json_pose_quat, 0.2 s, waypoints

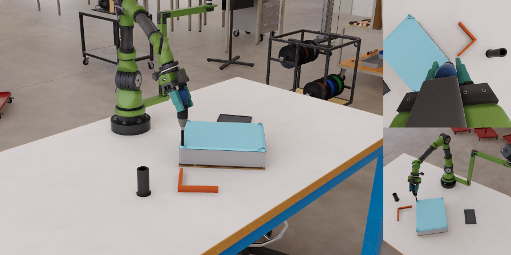R 416 -83 232, 45 6 -89, 17 -99 2, 41. Camera 1523 -1155 803, -65 65 -39, 71 71 0
{"arm": {"position": [0.416, -0.083, 0.232], "rotation": [0.012, -0.968, -0.085, -0.235], "gripper": 0.041}}

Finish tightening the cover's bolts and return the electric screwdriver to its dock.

{"arm": {"position": [0.414, -0.082, 0.230], "rotation": [0.013, -0.969, -0.082, -0.234], "gripper": 0.001}}
